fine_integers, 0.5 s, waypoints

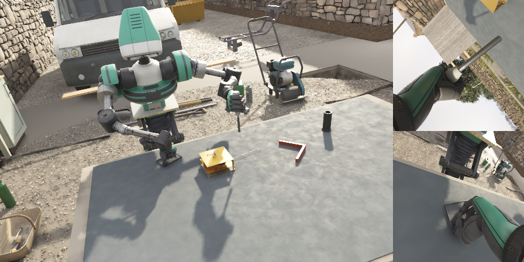R 465 -34 758, 1 -17 -99, -94 34 -7, 0, tips 18 41 105, 20 54 107, 6 45 64, -10 43 57, -22 42 51. L 629 376 1034, 77 64 -2, -64 77 6, 0, tips 35 -65 102, 20 -38 68, 5 -37 68, -9 -32 64, -22 -31 61. Base. Camera 1677 -83 1563, -86 17 -47, 26 95 -14
46505,-3444,75796,17375,-25023,2290,0,1766,4085,10521,1952,5383,10675,639,4461,6381,-1005,4257,5660,-2180,4183,5102,62873,37574,103448,-5047,15410,5877,0,3505,-6518,10205,1993,-3784,6833,511,-3654,6814,-928,-3192,6376,-2181,-3076,6112,0,0,0

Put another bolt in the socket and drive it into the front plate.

46415,-3288,77007,17377,-25025,2312,0,1814,4426,10365,1962,4974,10489,639,4440,6337,-1042,4300,5635,-2140,4170,5113,62862,37540,103492,-5061,15454,5867,0,3373,-6939,9980,2079,-4381,5631,538,-4255,5714,-1066,-4103,5387,-2259,-4171,4801,-1,-1,-1
